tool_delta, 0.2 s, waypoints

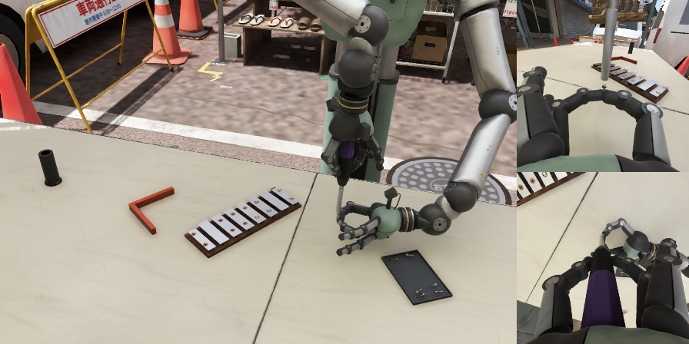R 196 584 893, 0 100 0, 90 0 43, 22, tips 0 -22 144, 23 87 142, 0 18 145, -23 78 145. L 192 733 893, -100 1 -1, -1 -1 100, 0, tips 0 7 128, 23 -85 141, 0 -5 130, -23 -85 142. Base. Camera 808, 0 56 83, 100 -1 0

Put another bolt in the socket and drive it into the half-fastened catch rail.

R500499502499500524484t500522491i500502498m500466481r500500500 L500500500500500500500t500499500i500500499m500505498r500500499 B500500500
